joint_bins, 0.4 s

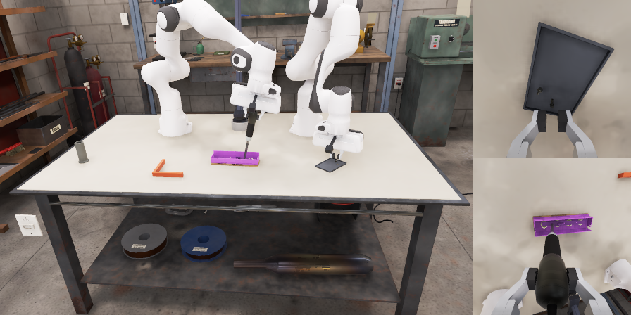R joints 43 23 11 103 -12 65 -116, 443 112 221, -1 -21 -98, -7 -97 21, 35. L joints -36 17 13 157 -31 8 -18, 420 456 36, 0 0 -100, -44 -90 0, 14. Camera 1770 240 674, -89 -14 -43, -13 99 -5

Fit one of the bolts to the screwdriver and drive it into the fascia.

128 129 128 126 128 128 128 1 128 128 128 128 128 128 128 44
